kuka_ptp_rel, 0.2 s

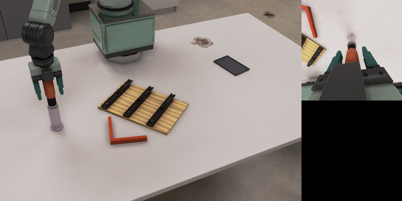R joints 46 49 2 85 -2 45 -43, 400 -421 165, 0 0 -100, 1 -100 0, 64. Camera 1382 -508 884, -70 34 -63, 42 91 2

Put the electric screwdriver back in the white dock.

PTP_REL {A1 0.01, A2 -0.15, A3 0.01, A4 -0.01, A5 0.00, A6 0.16, A7 0.00}
